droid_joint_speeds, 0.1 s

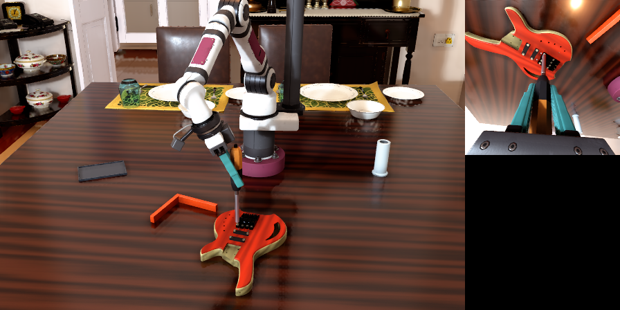R joints 20 36 89 -1 84 -155, 399 -48 923, -8 43 -90, -98 -18 0, 27. Camera 1430 4 1467, -90 -6 -42, -6 100 -1

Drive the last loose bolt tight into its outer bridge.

[-0.01, 0.02, 0.03, 0.03, -0.06, 0.01, 0.78]
